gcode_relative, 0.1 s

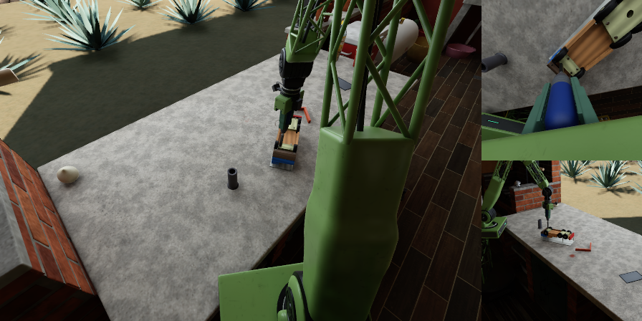R 648 -78 207, -5 -1 -100, 61 -79 -2, 32. Base. Head -8 48. Camera 18 184 739, 66 -9 -74, -14 -99 0

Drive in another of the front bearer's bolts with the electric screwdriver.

G91 G1 X-0.5 Y0.7 Z3.0 A0.0 B0.0 C0.0 S0.0
